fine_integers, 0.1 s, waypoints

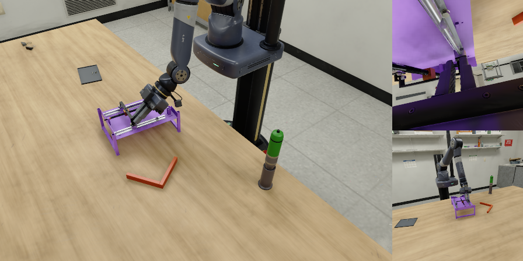R 569 122 109, 76 -11 -65, 12 99 -3, 10. Base. Camera 928 939 842, -45 -59 -67, -80 60 1
56879,12215,10902,1253,22709,-977,1044,0,0,0

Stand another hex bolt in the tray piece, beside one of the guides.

56426,12324,11524,1208,22803,-1103,1131,-9,-47,-4
